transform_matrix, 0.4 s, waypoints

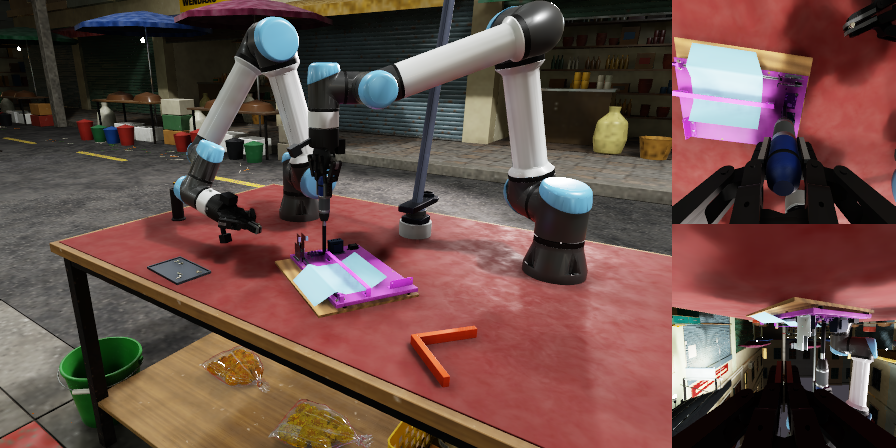R 446 -258 95, 0 97 -23, -100 0 0, 2. L 352 -91 209, 1 0 -100, -39 -92 -1, 29. Camera 1262 600 482, -77 -55 -31, -58 81 0
right matrix: 0.003 -1.000 0.004 0.446 -0.227 0.003 0.974 -0.258 -0.974 -0.004 -0.227 0.095; gripper: 0.002
left matrix: 0.921 -0.389 0.006 0.352 -0.389 -0.921 0.004 -0.091 0.004 -0.006 -1.000 0.209; gripper: 0.029

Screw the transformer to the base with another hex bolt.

right matrix: 0.003 -1.000 0.004 0.446 -0.227 0.003 0.974 -0.259 -0.974 -0.004 -0.227 0.095; gripper: 0.000
left matrix: 0.925 -0.380 0.006 0.353 -0.380 -0.925 -0.002 -0.091 0.007 0.000 -1.000 0.204; gripper: 0.000
